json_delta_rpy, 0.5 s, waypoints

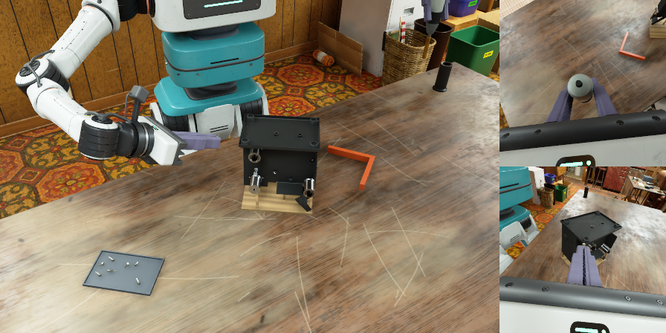R 476 -145 230, -28 85 -44, 95 32 3, 2. L 261 582 318, 55 -15 -82, -27 -96 -1, 37. Base. Camera 1245 -359 798, -73 28 -63, 37 93 -1

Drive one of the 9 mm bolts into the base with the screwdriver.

{"right": {"position": {"x": -20.6, "y": 56.6, "z": 11.4}, "rotation": {"roll": 10.7, "pitch": 5.9, "yaw": -3.4}, "grip": 0.00}, "left": {"position": {"x": 49.8, "y": -101.5, "z": 26.7}, "rotation": {"roll": -0.3, "pitch": 0.0, "yaw": 2.4}, "grip": 0.21}, "base": {"forward": -0.2, "left": 0.0, "turn_left": 0.0}}
